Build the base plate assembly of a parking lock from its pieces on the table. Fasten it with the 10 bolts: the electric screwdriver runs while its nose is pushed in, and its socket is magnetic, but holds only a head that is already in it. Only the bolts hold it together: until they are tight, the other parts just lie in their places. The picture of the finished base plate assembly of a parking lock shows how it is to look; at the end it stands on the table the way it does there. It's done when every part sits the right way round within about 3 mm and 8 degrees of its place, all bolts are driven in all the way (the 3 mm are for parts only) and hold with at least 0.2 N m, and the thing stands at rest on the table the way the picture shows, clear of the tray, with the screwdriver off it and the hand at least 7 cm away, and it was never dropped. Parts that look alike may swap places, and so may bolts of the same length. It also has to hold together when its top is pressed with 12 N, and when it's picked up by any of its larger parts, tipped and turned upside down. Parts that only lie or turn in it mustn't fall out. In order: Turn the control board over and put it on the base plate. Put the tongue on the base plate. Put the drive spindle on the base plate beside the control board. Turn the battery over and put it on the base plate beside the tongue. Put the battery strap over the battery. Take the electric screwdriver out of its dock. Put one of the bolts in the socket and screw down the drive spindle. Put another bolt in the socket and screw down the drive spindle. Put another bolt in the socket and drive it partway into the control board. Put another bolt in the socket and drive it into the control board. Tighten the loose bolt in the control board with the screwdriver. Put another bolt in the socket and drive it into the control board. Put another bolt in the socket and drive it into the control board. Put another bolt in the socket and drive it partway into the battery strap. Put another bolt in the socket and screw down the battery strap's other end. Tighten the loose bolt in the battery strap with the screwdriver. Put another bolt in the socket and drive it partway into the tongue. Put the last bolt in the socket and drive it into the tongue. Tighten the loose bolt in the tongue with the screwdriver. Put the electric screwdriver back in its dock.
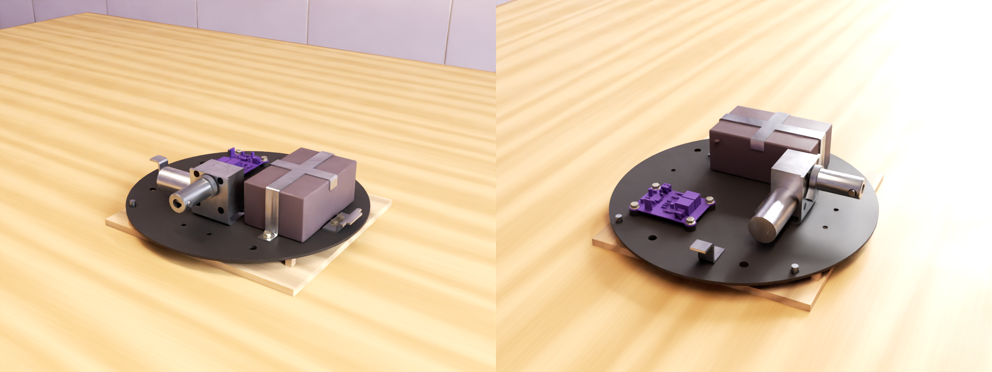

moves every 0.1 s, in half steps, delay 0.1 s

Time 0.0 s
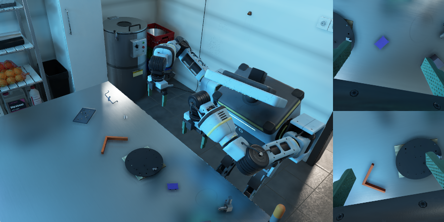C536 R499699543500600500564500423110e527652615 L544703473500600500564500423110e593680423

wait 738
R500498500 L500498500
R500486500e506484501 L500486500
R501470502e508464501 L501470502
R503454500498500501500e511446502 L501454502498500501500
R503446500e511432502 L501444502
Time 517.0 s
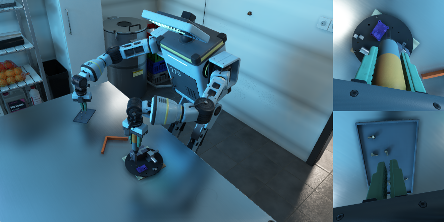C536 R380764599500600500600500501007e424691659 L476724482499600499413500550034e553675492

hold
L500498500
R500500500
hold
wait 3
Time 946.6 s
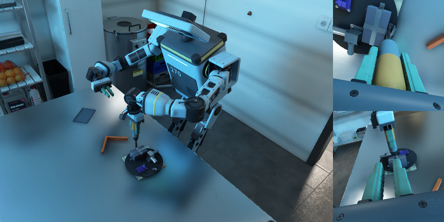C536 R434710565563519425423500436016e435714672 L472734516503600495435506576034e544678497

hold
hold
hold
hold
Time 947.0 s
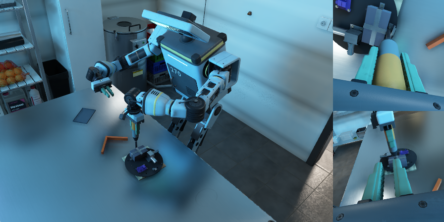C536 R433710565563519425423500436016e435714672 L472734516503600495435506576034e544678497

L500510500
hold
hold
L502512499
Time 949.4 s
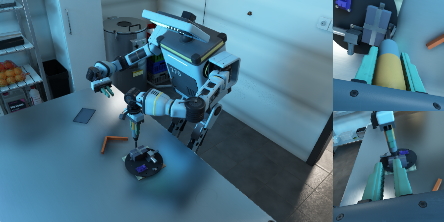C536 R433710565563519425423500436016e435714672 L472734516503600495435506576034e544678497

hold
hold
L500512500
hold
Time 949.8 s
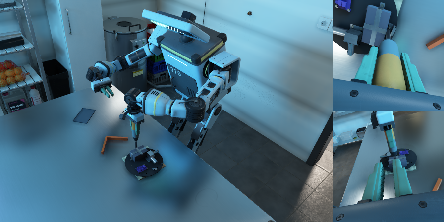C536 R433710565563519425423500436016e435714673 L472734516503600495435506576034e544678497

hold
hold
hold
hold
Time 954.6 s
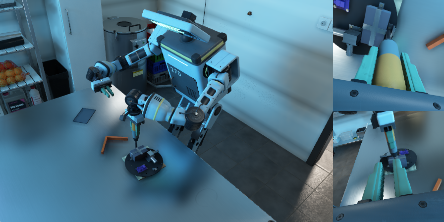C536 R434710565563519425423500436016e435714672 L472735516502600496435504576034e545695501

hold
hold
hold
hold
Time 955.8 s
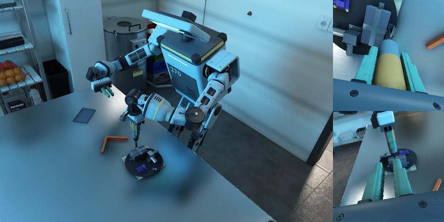C536 R434710565563519425423500436016e435714672 L472735516502600496435504576034e545695501

hold
hold
hold
hold
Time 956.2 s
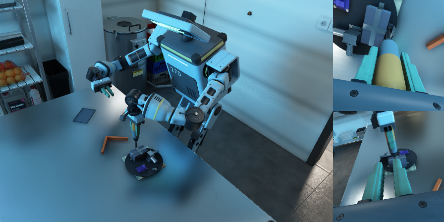C536 R434710565563519425423500436016e435714672 L472735516502600496435504576034e545695501

hold
hold
hold
hold
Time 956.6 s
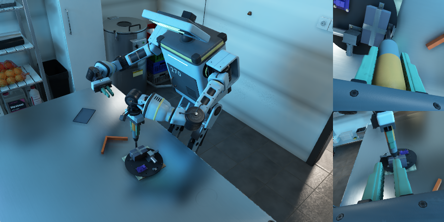C536 R434710565563519425423500436016e435714672 L472735516502600496435504576034e545695501

hold
hold
hold
hold
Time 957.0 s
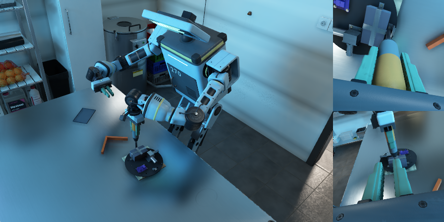C536 R434710565563519425423500436016e435714672 L472735516502600496435504576034e545695501

hold
hold
hold
hold
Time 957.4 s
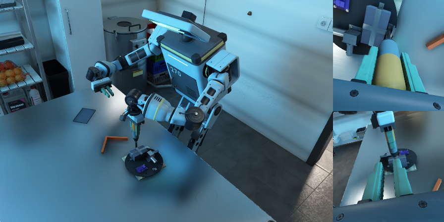C536 R434710565563519425423500436016e435714672 L472735516502600496435504576034e545695501

hold
hold
hold
hold
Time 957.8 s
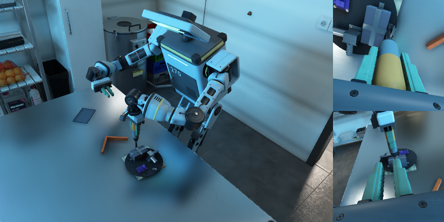C536 R434710565563519425423500436016e435714672 L472735516502600496435504576034e545695501

hold
hold
hold
L500510500
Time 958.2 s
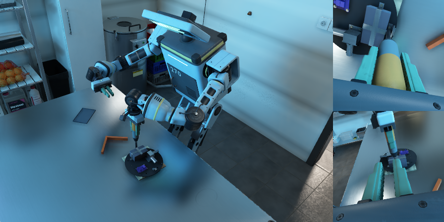C536 R434710565563519425423500436016e435714672 L472735516502600496435504576034e545695501

L500508500
L500504500
L500498500e498488497
L501490502
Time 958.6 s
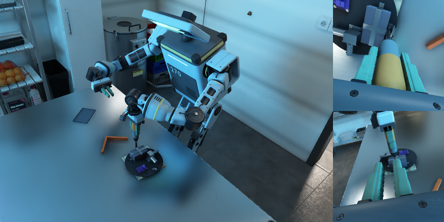C536 R433710564563519425423500436016e435714672 L472735516502600496435504576034e545695501

L501480502e497468492
L498464501498502497500e493454490
L494448502498510497500e487444490
L494448502495520496500e485442494
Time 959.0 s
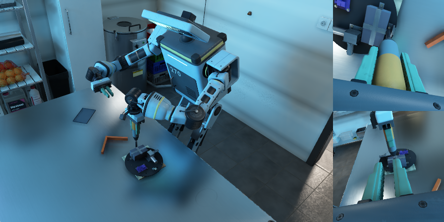C536 R433710564563519425423500436016e435713672 L472732516502600498436503577034e545690499

L493460498494534495500
L491472494494544495500
L494488495494538495500
L495490496494524495500
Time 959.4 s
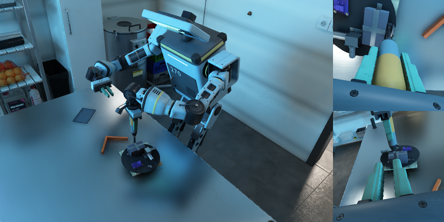C536 R433710564563519425423500436016e435713673 L470726516501600499451502587034e544683498

L499490498494512495500
hold
hold
hold
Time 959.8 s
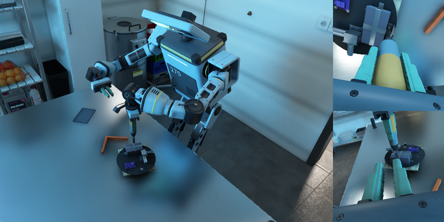C536 R433710564563519425423500436016e435713672 L469726516501600499466502594034e543682499

hold
hold
hold
hold
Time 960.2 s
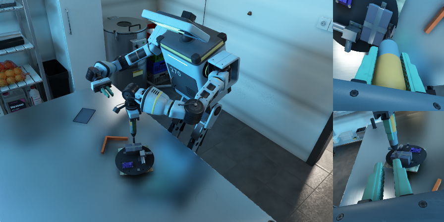C536 R433710564563519425423500436016e435713672 L469726516501600499466502594034e543682499

hold
hold
hold
hold
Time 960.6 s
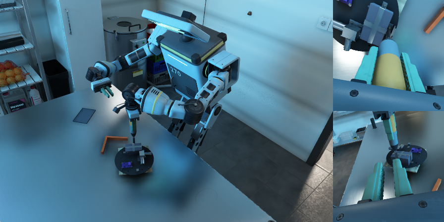C536 R433710564563519425423500436016e435713672 L469726516502600499466502594034e543682499

hold
hold
hold
hold
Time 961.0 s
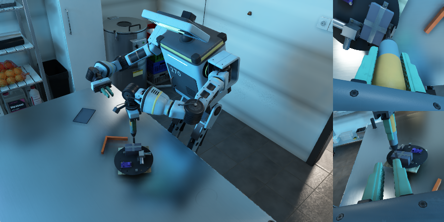C536 R433710564563519425423500436016e435713672 L469726516502600499466502594034e543682499

hold
hold
hold
hold
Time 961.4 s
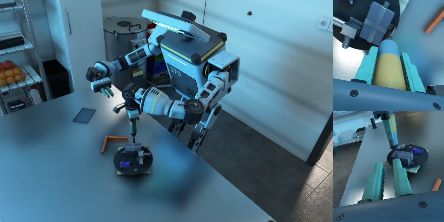C536 R433710564563519425423500436016e435713672 L469726516502600499466502594034e543682499

hold
hold
hold
hold
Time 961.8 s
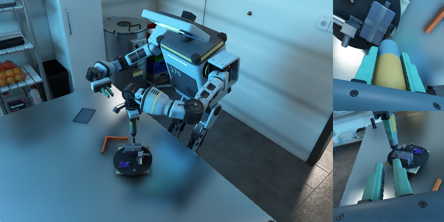C536 R433710564563519425423500436016e435713672 L469726516502600499466502594034e543682499

hold
hold
hold
hold
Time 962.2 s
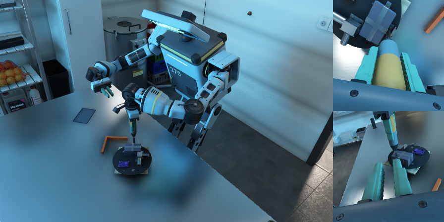C536 R433710564563519425423500436016e435713672 L469726516502600499466502594034e543682499

hold
hold
hold
hold
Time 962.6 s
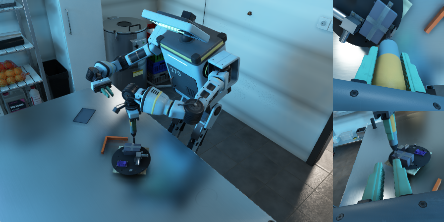C536 R433710564563519425423500436016e435713672 L469726516502600499466502594034e543682499

hold
hold
hold
hold
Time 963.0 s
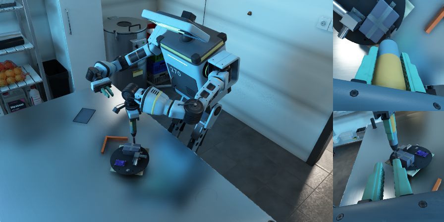C536 R433710564563519425423500436016e435713672 L469726516502600499466502594034e543682499

hold
hold
hold
hold
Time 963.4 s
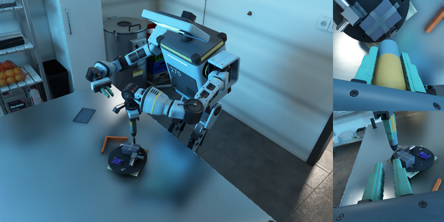C536 R433710564563519425423500436016e435713672 L469726516503600499466502594034e542682499

hold
hold
hold
hold
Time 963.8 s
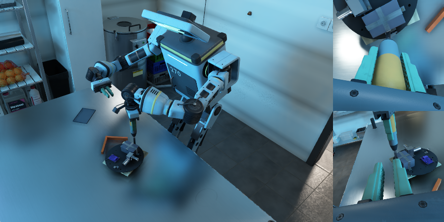C536 R433710564563519425423500436016e435713672 L470726516504600499466503594034e542682499

hold
hold
hold
hold
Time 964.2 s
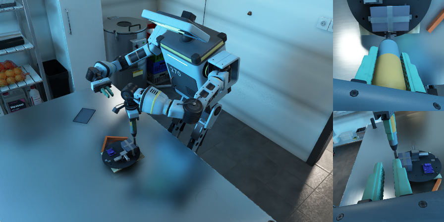C536 R433710564563519425423500436016e435713672 L470726516505600498466504594034e542682499

hold
hold
hold
hold
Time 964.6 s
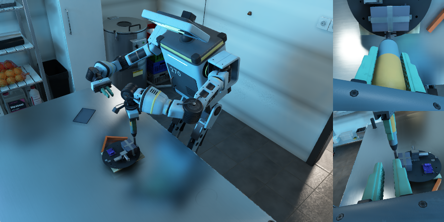C536 R433710564563519425423500436016e435713672 L470726516505600498466504594034e542682499

hold
hold
hold
hold
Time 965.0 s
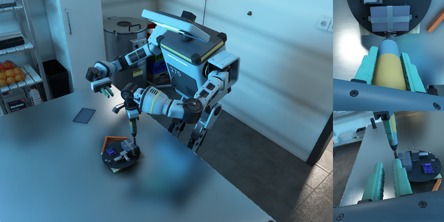C536 R433710564563519425423500436016e435713672 L470726516505600498466504594034e542682499

hold
hold
hold
hold
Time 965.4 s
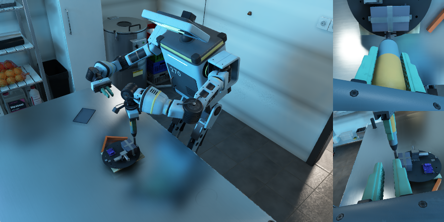C536 R433710564563519425423500436016e435713672 L470726516505600498466504594034e542682499

hold
hold
hold
hold
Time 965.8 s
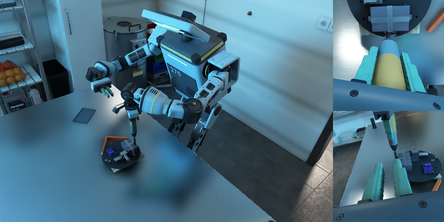C536 R433710564563519425423500436016e435713672 L470726516505600498466504594034e542682499

hold
hold
hold
hold
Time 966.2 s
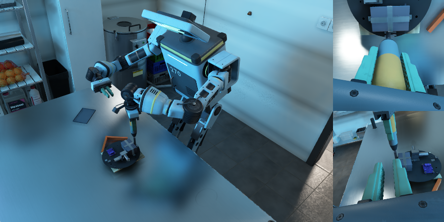C536 R433710564563519425423500436016e435713672 L470726516505600498466504594034e542682499

hold
hold
hold
hold
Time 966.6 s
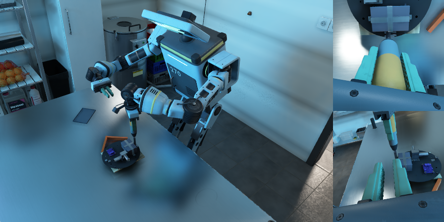C536 R433710564563519425423500436016e435713672 L470726516505600498466504594034e542682499

hold
hold
hold
hold
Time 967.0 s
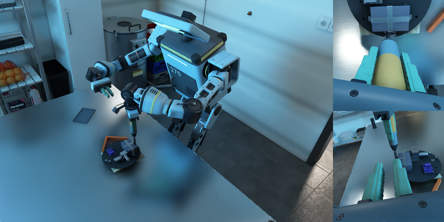C536 R433710564563519425423500436016e435713672 L470726516505600498466504594034e542682499

hold
hold
hold
hold
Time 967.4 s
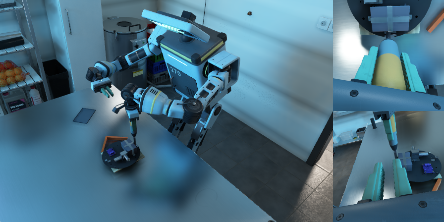C536 R433710564563519425423500436016e435713672 L470726516505600498466504594034e542682499

hold
hold
hold
hold
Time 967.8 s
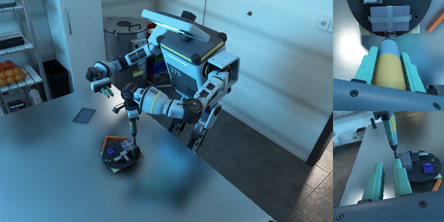C536 R433710564563519425423500436016e435713672 L470726516505600498466504594034e542682499

hold
hold
hold
hold
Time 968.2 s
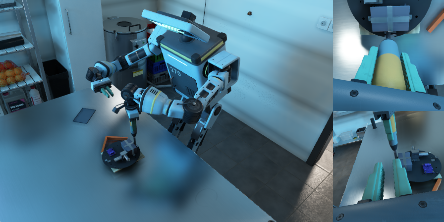C536 R433710564563519425423500436016e435713672 L470726516505600498466504594034e542682499

hold
hold
hold
hold
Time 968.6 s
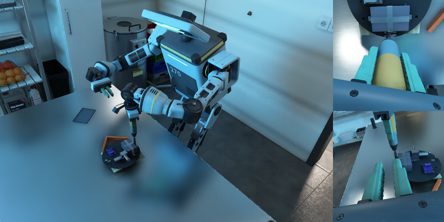C536 R433710564563519425423500436016e435713672 L470726516505600498466504594034e542682499

hold
hold
hold
hold
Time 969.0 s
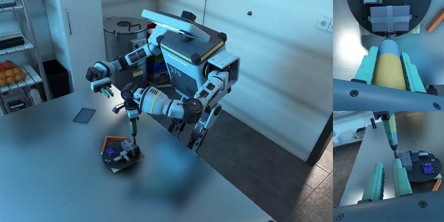C536 R433710564563519425423500436016e435713672 L470726516505600498466504594034e542682499

hold
hold
hold
hold
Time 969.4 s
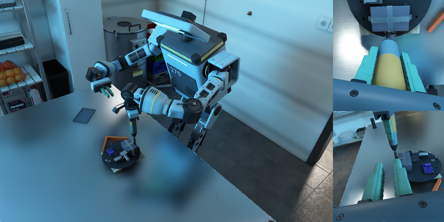C536 R433710564563519425423500436016e435713672 L470726516505600498466504594034e542682499

hold
hold
hold
hold
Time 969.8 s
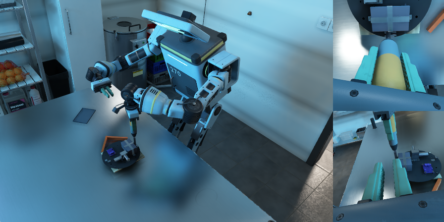C536 R433710564563519425423500436016e435713672 L470726516505600498466504594034e542682499

hold
hold
hold
hold
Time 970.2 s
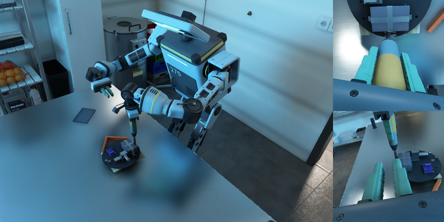C536 R433710564563519425423500436016e435713672 L470726516505600498466504594034e542682499

hold
hold
hold
hold
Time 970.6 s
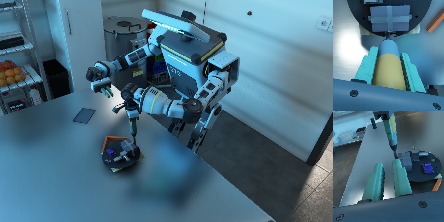C536 R433710564563519425423500436016e435713672 L470726516505600498466504594034e542682499

hold
hold
hold
hold
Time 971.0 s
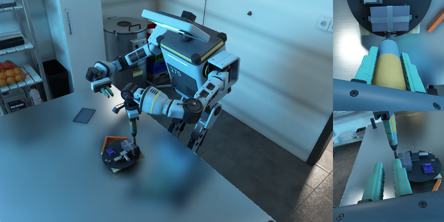C536 R433710564563519425423500436016e435713672 L470726516505600498466504594034e542682499

hold
hold
hold
hold
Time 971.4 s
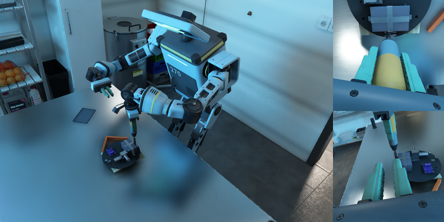C536 R433710564563519425423500436016e435713672 L470726516505600498466504594034e542682499

hold
hold
hold
hold
